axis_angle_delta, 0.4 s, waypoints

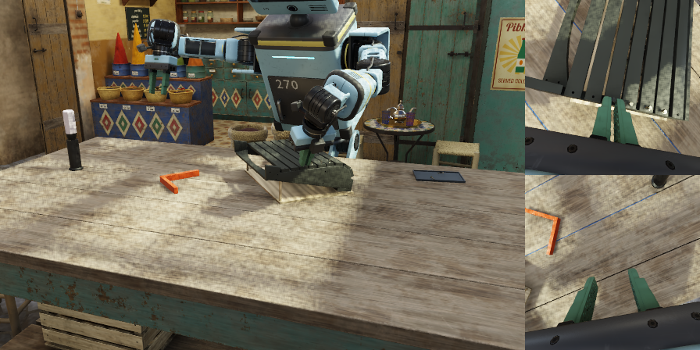R 485 -371 255, 26 0 -97, 0 -100 0, 44. L 604 264 120, -38 -38 -84, -77 64 6, 6. Base. Camera 1745 803 498, -82 -48 -32, -51 86 -1

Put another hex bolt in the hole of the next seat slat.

right position: 0.0 0.0 0.0
left position: 0.0 0.0 -0.2; gripper: 0.0
